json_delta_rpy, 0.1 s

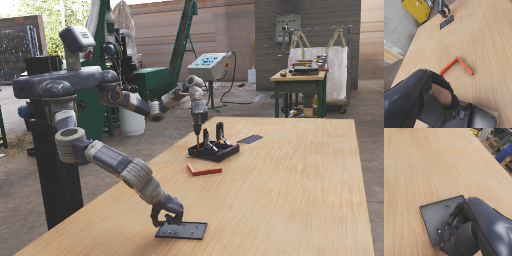R 562 -471 29, -19 8 -98, 73 68 -9, 3, tips 18 34 107, 19 59 108, 7 44 74, -10 40 66, -22 39 60. L 501 264 156, 0 3 -100, -35 94 2, 27, tips 15 -26 124, 23 -68 125, 6 -68 125, -10 -43 56, -22 -42 51. Base. Camera 914 -1441 580, -24 94 -23, 97 23 -6

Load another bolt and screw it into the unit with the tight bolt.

{"right": {"position": {"x": -1.2, "y": 1.1, "z": -2.2}}, "left": {"position": {"x": -0.1, "y": 0.2, "z": 0.5}, "grip": 0.13, "thumb": {"thumb_x": -0.1, "thumb_y": 11.3, "thumb_z": 3.1}, "index": {"index_x": 0.5, "index_y": -6.0, "index_z": 1.5}, "middle": {"middle_x": 0.0, "middle_y": -5.0, "middle_z": 1.6}}}
